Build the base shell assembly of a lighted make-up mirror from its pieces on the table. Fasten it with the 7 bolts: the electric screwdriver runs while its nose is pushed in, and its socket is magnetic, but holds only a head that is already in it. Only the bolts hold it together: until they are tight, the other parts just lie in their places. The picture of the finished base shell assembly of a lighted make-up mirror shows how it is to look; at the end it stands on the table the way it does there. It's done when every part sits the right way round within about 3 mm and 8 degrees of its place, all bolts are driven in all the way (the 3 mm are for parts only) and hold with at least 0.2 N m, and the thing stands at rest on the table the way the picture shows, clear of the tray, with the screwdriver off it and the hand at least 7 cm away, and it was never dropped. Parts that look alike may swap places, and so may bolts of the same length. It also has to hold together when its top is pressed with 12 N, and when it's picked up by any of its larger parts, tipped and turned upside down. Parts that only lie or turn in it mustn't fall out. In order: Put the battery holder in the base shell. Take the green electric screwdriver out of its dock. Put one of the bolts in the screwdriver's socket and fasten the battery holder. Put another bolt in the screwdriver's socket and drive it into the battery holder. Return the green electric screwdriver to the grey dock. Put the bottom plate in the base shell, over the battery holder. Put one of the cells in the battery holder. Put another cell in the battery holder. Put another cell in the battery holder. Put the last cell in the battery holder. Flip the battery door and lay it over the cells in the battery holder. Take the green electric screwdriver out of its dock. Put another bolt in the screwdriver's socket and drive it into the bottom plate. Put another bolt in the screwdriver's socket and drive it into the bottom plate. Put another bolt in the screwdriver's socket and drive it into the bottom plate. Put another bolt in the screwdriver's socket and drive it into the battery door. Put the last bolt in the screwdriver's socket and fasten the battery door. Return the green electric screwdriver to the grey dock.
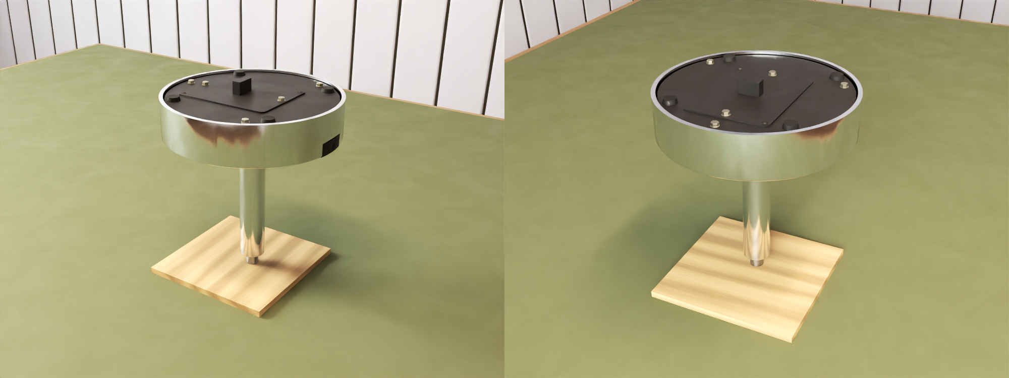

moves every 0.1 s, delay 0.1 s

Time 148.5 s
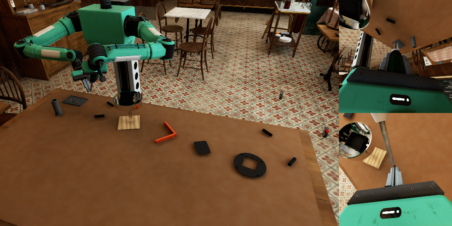C536 R385664527538578450421499438002e277622586 L399634509462579547412484455033e493604540

hold
hold
R500499502
hold
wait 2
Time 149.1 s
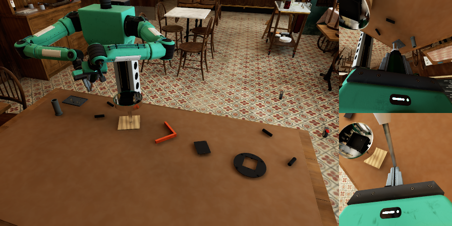C536 R386663527538578450421499438002e277622585 L399634509462579547412484455033e493604540

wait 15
R499499501
R499500501
hold
R499499501
R500497500
R500496500
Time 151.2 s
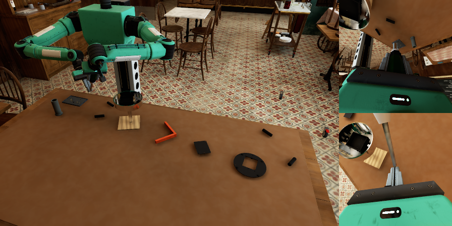C536 R386663527538578450421499438002e277621585 L399634509462579547412484455033e493604540

R501496500
hold
hold
hold
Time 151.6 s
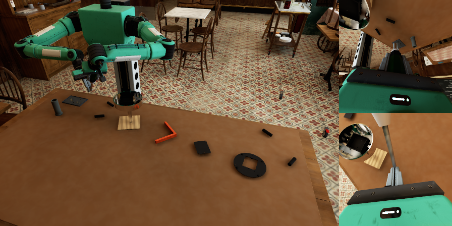C536 R386663527538578451421499438002e277621585 L399634509462579548412484455033e493604540

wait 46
R499499501500500500514
R500499501500500500510
hold
R499500502
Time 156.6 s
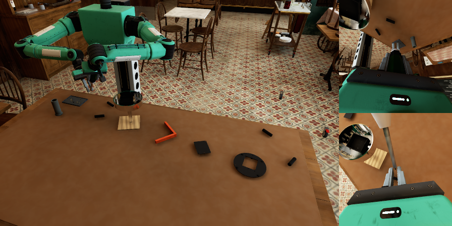C536 R386663526538578451421499438012e278621585 L399634509462579547412484455033e493604540

R497502503 L501495500
R496506506 L504490497
R491510512502502499512 L513487499497500497500
R483512520505505499500 L525487506492501493500
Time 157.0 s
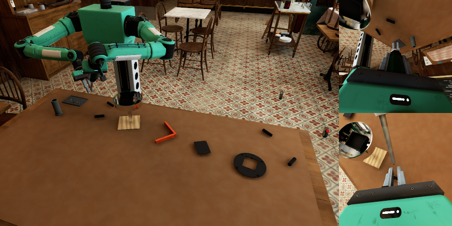C536 R383666529537579452420501440024e276623587 L403631508464582545411486456033e494603541

R474513528509510498500 L537489514486501489500
R468515534514516497500 L545492521481500485500
R465518536517520497500 L548496524478500483500e536482523
R465519535517522498500e480511522 L547499525478500482500
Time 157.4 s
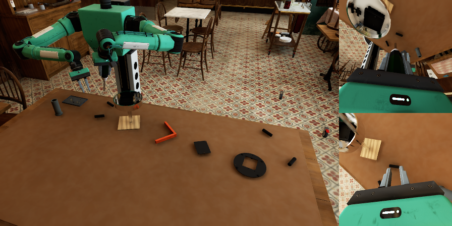C536 R372672541531586459410513459024e267626595 L420629516481596522409492459033e509596549

R464521534517522499500 L543504523481500484500e529491523
R464523534517523499500 L536512520486500487500
R463519533516523500500 L524511514491500492500
R463521534516523501500 L511512509496500496500
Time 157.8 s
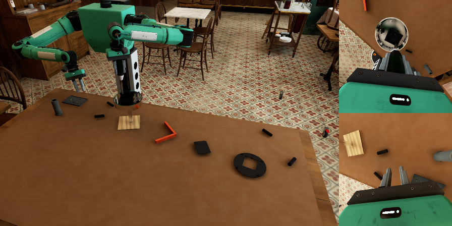C536 R354683557519595474402520500024e258630606 L436634524500600499408500460033e520594559

R464520533515524502500 L502507503
R465522532514524503500
R466525533513524504500
R467527532512525505500
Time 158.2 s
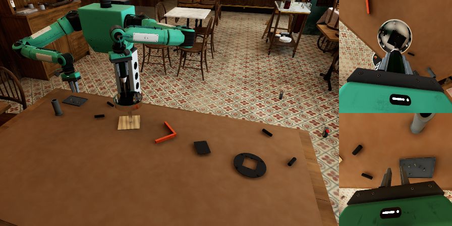C536 R341691569510599487407514533024e252633616 L436636524501600499408500460033e521595559

R470528530511523505500
R473528527509521505500 L500498502
R479524521507516505500
R487517514504509503500
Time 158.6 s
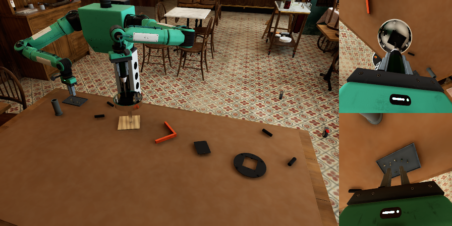C536 R330703580500600499421501561024e249637625 L436636524501600499408500460033e521595559

R493510508
hold
hold
R501499501500500500500
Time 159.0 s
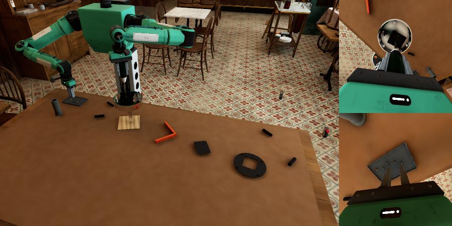C536 R328706582499600500422500563024e248638627 L436636524501600499408500460033e521595559

hold
hold
hold
hold
hold
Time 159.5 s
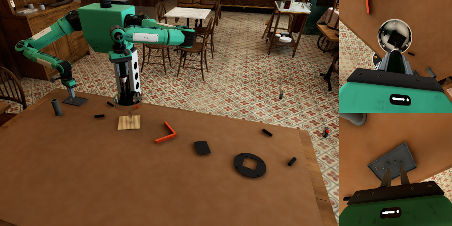C536 R328706582499600500423499563024e248638627 L436636524501600499408500460033e521595559

hold
hold
hold
hold
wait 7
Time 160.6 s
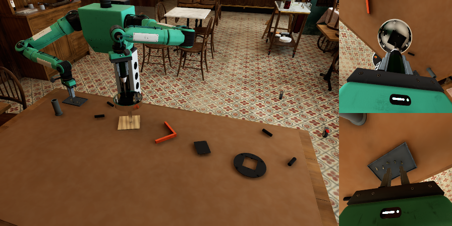C536 R328706582499600500423499563024e248638627 L436636524501600499408500460033e521595559

hold
hold
hold
hold
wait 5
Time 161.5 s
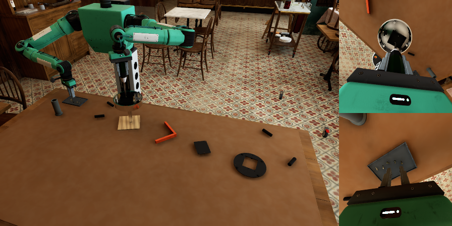C536 R328706582499600500423499563024e248638627 L436636524501600499408500460033e521595559

hold
hold
hold
hold
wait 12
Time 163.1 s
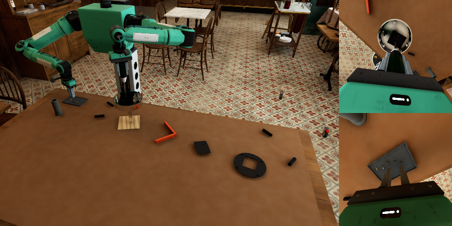C536 R328706582499600500423499563024e248638627 L436636524501600499408500460033e521595559

hold
hold
hold
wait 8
L500499502
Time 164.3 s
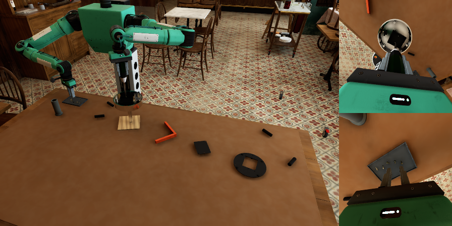C536 R328706582499600500423499563024e248638627 L436636524501600499408500460033e521595559

L500503503
L501507503
L501507502
L501504502
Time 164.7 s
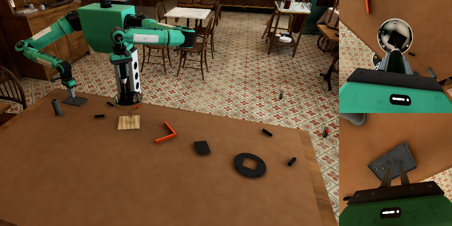C536 R328706582499600500423499563024e248638627 L437639525501600499408500460033e522596560

L500501502
hold
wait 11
L500499501
L501501501
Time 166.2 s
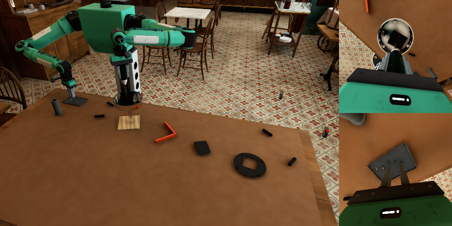C536 R328706582499600500423499563024e248638627 L437640525501600499408500460033e522597560

L501503501
hold
hold
hold
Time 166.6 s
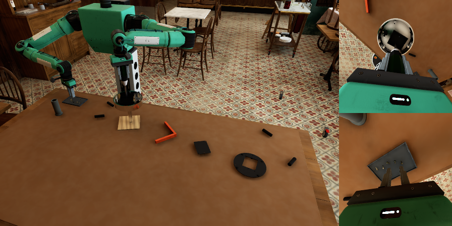C536 R328706582499600500423499563024e248638627 L437641525501600499408500460033e522597560

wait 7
L499499501
L498500501
L498501501
L499503501
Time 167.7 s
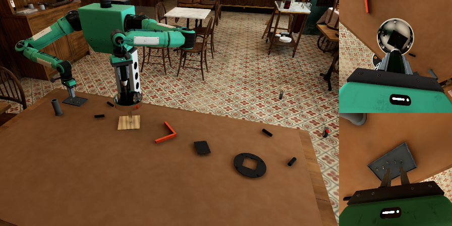C536 R328706582499600500423499563024e248638627 L436641525501600499408501460033e522597560

L500504501
L501505501
L500505501
L501505501
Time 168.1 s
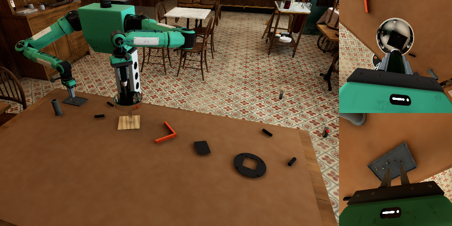C536 R328706582499600500423500563024e248638627 L436642525501600499408500460033e522598560

hold
hold
L500504501
hold
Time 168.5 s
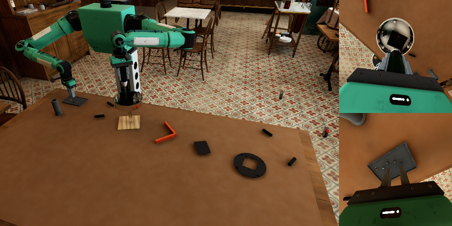C536 R328706582499600500423500563024e248638627 L436642525501600499408500460033e522598560

L501505502
hold
hold
L501504501
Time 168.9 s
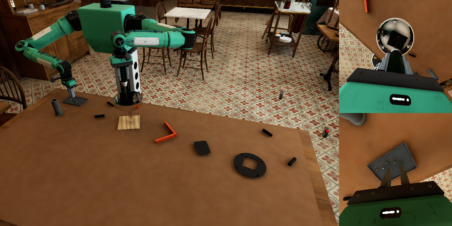C536 R328706582499600500423500563024e248638627 L436643525501600499408500460033e522598560

hold
hold
L500504501
hold
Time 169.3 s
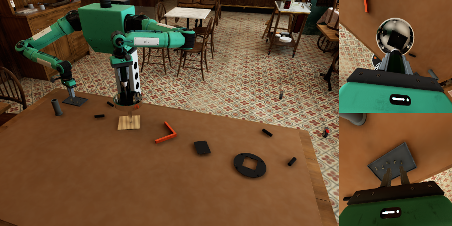C536 R328706582499600500423500563024e248638627 L436643525501600499408500460033e522598560

hold
L501504501
hold
L501504502
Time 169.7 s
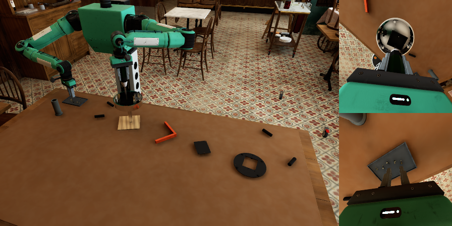C536 R328706582499600500423500563024e248638627 L436643525501600499408500460033e522598560

hold
L501504501
hold
L500504501
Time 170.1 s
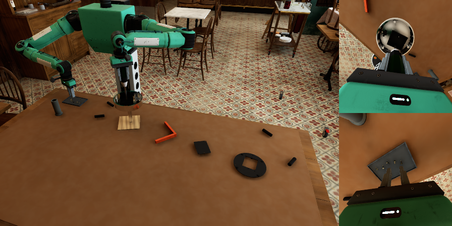C536 R328706582499600500423500563024e248638627 L437643525500600499408500460033e522598560

hold
hold
hold
hold
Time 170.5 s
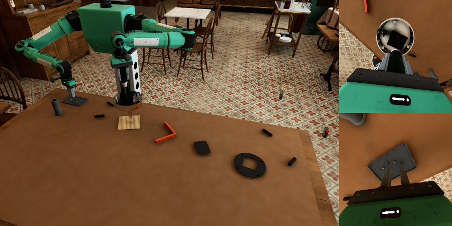C536 R328706582499600500423500563024e248638627 L436643525501600499408500460033e522598560

hold
L500504502
hold
hold
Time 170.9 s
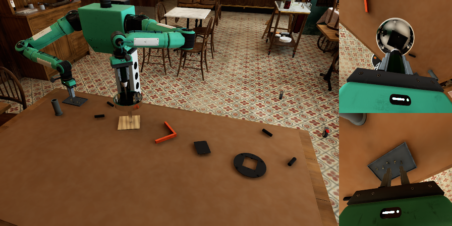C536 R328706582499600500423500563024e248638627 L436643525501600499409500459033e522598560

hold
hold
hold
hold
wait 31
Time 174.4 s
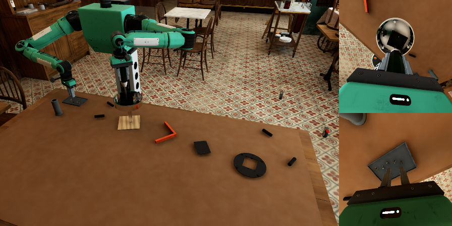C536 R328706582499600500423500563024e248638627 L436643525501600499409500460033e522598560

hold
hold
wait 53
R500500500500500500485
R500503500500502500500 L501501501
